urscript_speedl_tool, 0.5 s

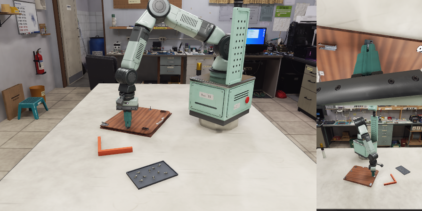R -137 449 1034, 0 100 0, -100 0 4, 3. Camera 487, 0 33 94, 100 -1 0

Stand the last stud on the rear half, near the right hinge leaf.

speedl(in_tool([0.000, 0.001, 0.008, 0.00, 0.00, 0.00]), a=5)
rq_move(255)
